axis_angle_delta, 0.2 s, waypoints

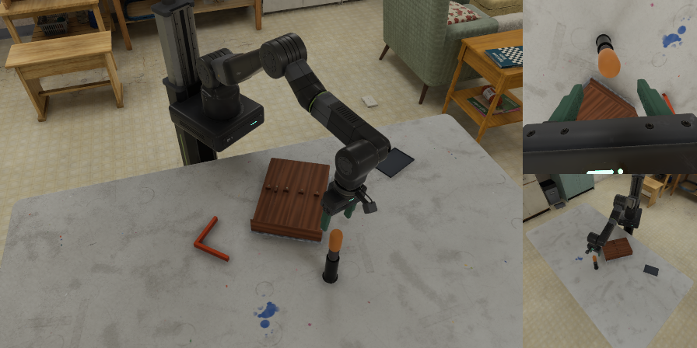R 750 -204 267, -8 -7 -99, -21 -97 9, 74. Base. Camera 1118 -838 1172, -50 49 -71, 72 69 -3

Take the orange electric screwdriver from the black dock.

position: 1.1 -0.9 -0.4; rotation: 0.62 -0.67 -0.41 6.1
base: 0.0 0.0 0.0
